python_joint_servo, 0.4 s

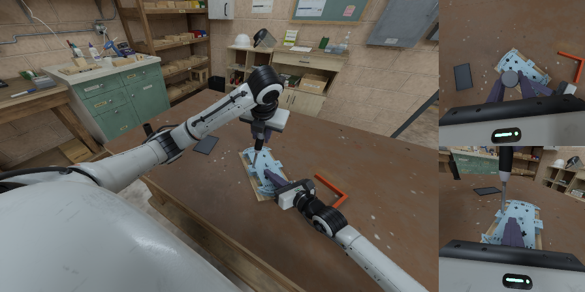R joints 43 26 -73 85 -138 11 7, 564 79 54, 54 77 -34, 82 -57 0, 0. L joints 60 21 -43 100 36 -110 50, 577 144 212, 47 3 -88, 7 -100 0, 34. Torso joints 344. Base. Head 33 43. Camera 139 45 558, 61 40 -68, 54 -84 0
right.servo_j([0.757, 0.445, -1.279, 1.486, -2.408, 0.196, 0.129])
right.gripper.move(0.000)
left.servo_j([1.039, 0.360, -0.747, 1.748, 0.634, -1.921, 0.864])
left.gripper.move(0.034)
torso.move(0.344)
base.move(0.000, 0.000, 0.000)
head.move(0.576, 0.750)

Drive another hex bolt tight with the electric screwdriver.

right.servo_j([0.761, 0.444, -1.287, 1.478, -2.403, 0.203, 0.130])
right.gripper.move(0.001)
left.servo_j([1.027, 0.363, -0.752, 1.743, 0.627, -1.906, 0.861])
left.gripper.move(0.024)
